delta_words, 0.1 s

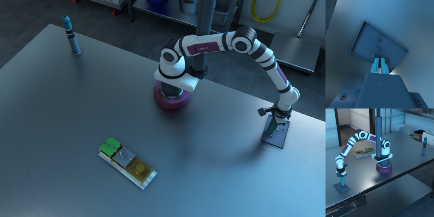R 465 1108 667, 0 100 0, 3 0 -100, 6. Camera 1128, 0 82 58, 100 0 0

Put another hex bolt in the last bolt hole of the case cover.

R left 10 up 11 near 17 tipaway 2 cw 6 close 6
